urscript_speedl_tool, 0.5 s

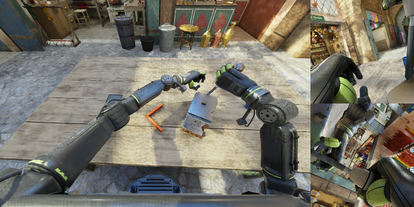R 286 270 395, 25 6 97, -96 -11 26, 0, tips 15 42 123, 21 49 124, 6 44 122, -12 47 122, -28 53 109. L 262 413 485, 74 67 6, -55 66 -51, 7, tips 18 -31 106, 18 -63 108, 6 -43 74, -9 -40 66, -21 -39 60. Base. Head 0 50. Camera 563, 0 77 64, 100 0 0

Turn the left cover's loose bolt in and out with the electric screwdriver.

speedl(in_tool([0.002, -0.012, 0.000, 0.24, 0.02, 0.09]), a=5) # right
rq_move(255) # right
set_thumb([0.000, 0.000, 0.000]) # right
set_index([0.000, 0.000, 0.000]) # right
set_middle([0.000, 0.000, 0.000]) # right
set_ring([0.000, 0.000, 0.000]) # right
set_little([0.000, 0.000, 0.000]) # right
speedl(in_tool([0.000, 0.000, 0.000, 0.00, 0.00, 0.00]), a=5) # left
rq_move(235) # left
set_thumb([0.000, 0.000, 0.000]) # left
set_index([0.000, 0.000, 0.000]) # left
set_middle([0.000, 0.000, 0.000]) # left
set_ring([0.000, 0.000, 0.000]) # left
set_little([0.000, 0.000, 0.000]) # left
set_base([0.000, 0.000, 0.000])
set_head([0.00, 0.00])
